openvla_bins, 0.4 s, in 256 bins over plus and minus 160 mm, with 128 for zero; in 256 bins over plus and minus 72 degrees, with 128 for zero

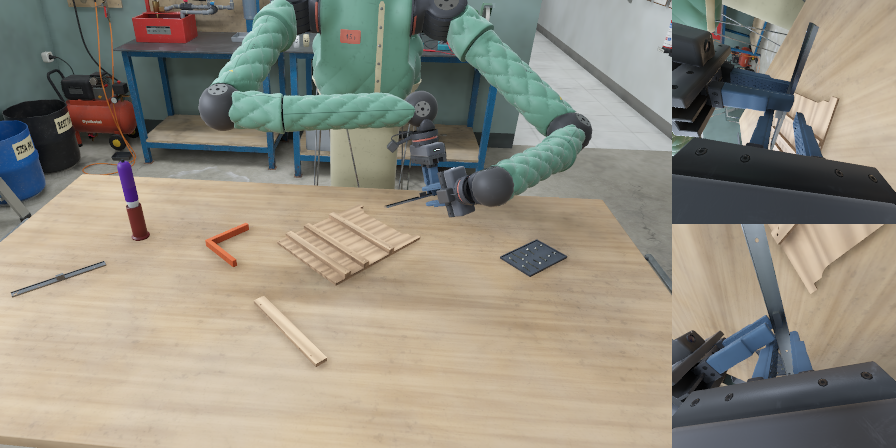R 251 -88 1290, 20 95 22, -26 -16 95, 18. L 237 -71 1265, -49 5 87, 27 96 10, 28. Base. Camera 760, 0 -85 -53

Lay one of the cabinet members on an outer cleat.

128 128 128 128 128 128 2 142 126 102 128 128 128 65 128 128 128
